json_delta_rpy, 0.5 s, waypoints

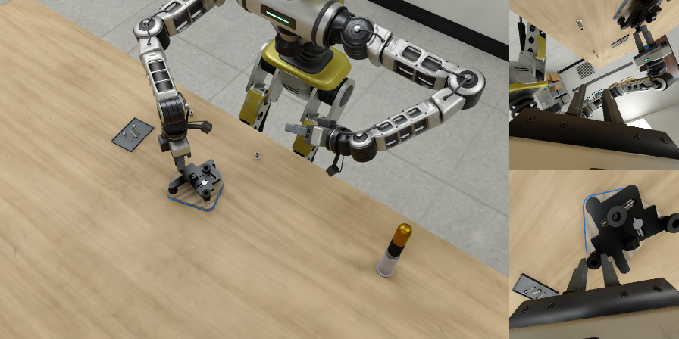R 512 -35 67, 0 0 -100, 51 86 0, 25. L 299 199 183, 0 -94 -34, 77 -22 60, 29. Base. Camera 1108 648 1228, -49 -34 -80, -60 80 2

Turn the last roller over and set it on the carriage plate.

{"right": {"position": {"x": 0.9, "y": 0.2, "z": -0.9}, "rotation": {"roll": 0.0, "pitch": 0.0, "yaw": 0.5}, "grip": 0.36}, "left": {"position": {"x": 0.1, "y": 0.0, "z": -0.1}, "rotation": {"roll": -0.1, "pitch": 0.0, "yaw": -0.1}}, "base": {"forward": 0.0, "left": -0.1, "turn_left": 0.0}}
